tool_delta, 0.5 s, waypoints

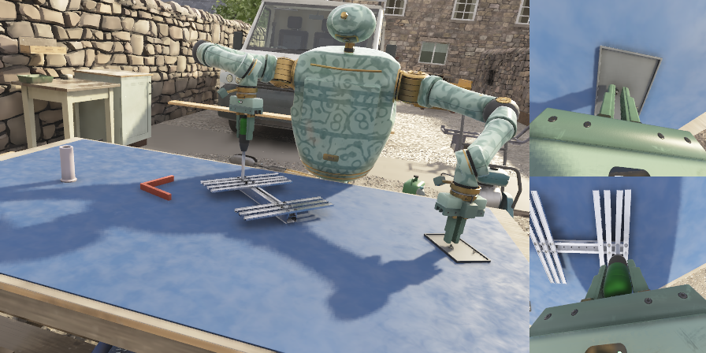R -41 269 1238, 3 100 -5, -70 5 71, 34. L 538 432 933, 0 100 0, 99 0 13, 11. Base. Camera 457, 3 31 95, 100 -9 0

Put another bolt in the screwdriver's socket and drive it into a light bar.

R500498501499500500490 L500499508 B500500500
